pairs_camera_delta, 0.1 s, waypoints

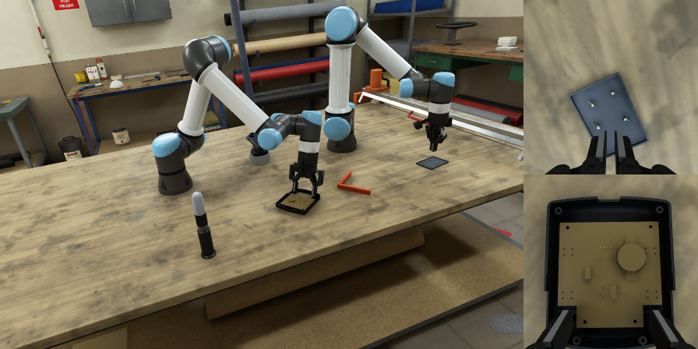R 165 57 1303, -7 97 23, -81 -19 55, 72. L 729 -124 1433, 9 89 45, -8 -45 89, 8. Camera 684, -9 -89 -45

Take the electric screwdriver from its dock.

R: position x=-3 y=-27 z=-13 rotation rx=-0.4 ry=+0.6 rz=+0.4 | L: position x=+0 y=+1 z=-2 rotation rx=-0.1 ry=+5.4 rz=+3.1 grip=+1
